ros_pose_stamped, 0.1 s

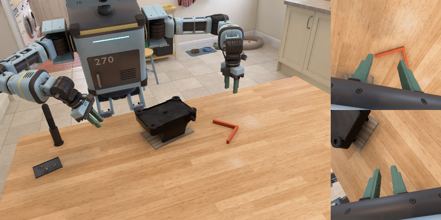R 448 -134 946, 0 47 -88, 89 -40 -22, 22. L 418 499 952, 0 1 -100, 98 18 0, 51. Base. Camera 1402 -84 1550, -82 21 -53, 29 95 -7
right_pose: {position: {x: 0.4482, y: -0.1340, z: 0.9460}, orientation: {x: -0.827, y: -0.506, z: -0.128, w: 0.208}}
right_gripper: {position: 0.0216}
left_pose: {position: {x: 0.4180, y: 0.4994, z: 0.9520}, orientation: {x: -0.641, y: -0.767, z: -0.002, w: 0.003}}
left_gripper: {position: 0.0512}
base: {forward: 0.0000, left: 0.0000, turn_left: 0.000}

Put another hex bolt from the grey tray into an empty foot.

right_pose: {position: {x: 0.4489, y: -0.1851, z: 0.9305}, orientation: {x: -0.738, y: -0.644, z: -0.130, w: 0.151}}
left_pose: {position: {x: 0.4181, y: 0.4995, z: 0.9517}, orientation: {x: -0.641, y: -0.767, z: -0.004, w: 0.000}}
